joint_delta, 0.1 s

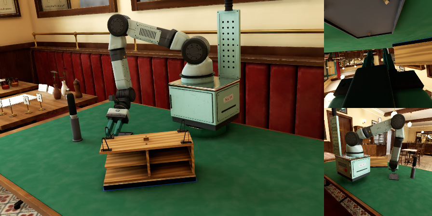R joints 62 64 6 122 101 52 -12, 363 -241 59, 76 35 -55, -45 89 -5, 28. Camera 1178 846 573, -69 -66 -30, -67 74 -8

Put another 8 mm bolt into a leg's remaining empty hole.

R546542500491530545494500
